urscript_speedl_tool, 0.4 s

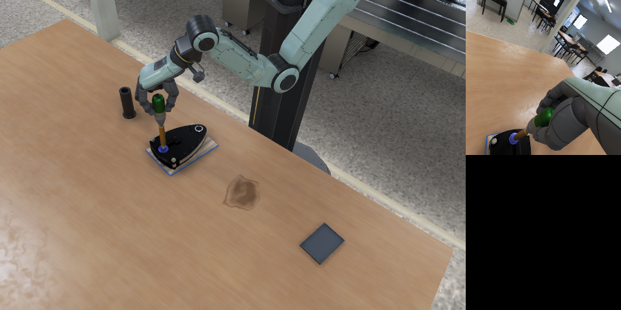R -157 763 790, 0 100 0, -100 0 -9, 25, tips 19 33 148, 31 77 150, 8 78 149, -14 52 68. Base. Camera 998, 6 77 63, 100 -7 0

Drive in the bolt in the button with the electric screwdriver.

speedl(in_tool([0.000, 0.000, 0.000, 0.00, 0.00, 0.00]), a=5)
rq_move(232)
set_thumb([0.003, 0.000, 0.002])
set_index([0.000, -0.003, -0.001])
set_middle([0.000, 0.000, 0.000])
set_ring([0.000, 0.000, 0.000])
set_base([0.000, 0.000, 0.000])
